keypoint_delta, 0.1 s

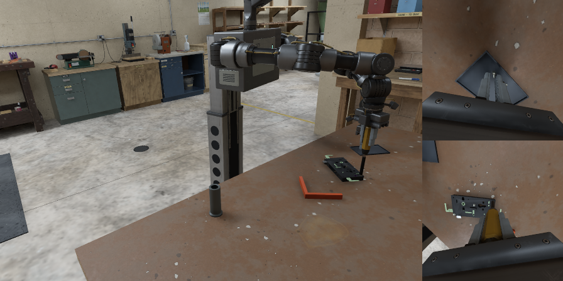R 579 452 999, 2 100 1, 38 0 -92, 28. L 726 609 1279, 0 100 0, 78 0 63, 12. Base. Camera 624, -2 39 92, 100 5 0

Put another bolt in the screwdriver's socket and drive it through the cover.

R500500500511499474490499526 L500501500491500492510500508 B500500500
